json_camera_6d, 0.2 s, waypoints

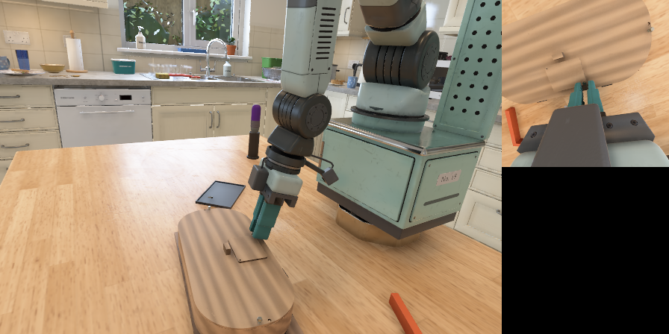R 17 114 559, -29 92 27, -24 -35 91, 12. Camera 370, 7 -94 -35
{"arm": {"position": [0.017, 0.114, 0.559], "rotation": [-0.924, -0.200, -0.326, -0.244, -0.348, 0.905], "gripper": 0.012}}

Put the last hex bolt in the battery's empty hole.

{"arm": {"position": [0.016, 0.112, 0.558], "rotation": [-0.924, -0.200, -0.326, -0.244, -0.348, 0.905], "gripper": 0.011}}
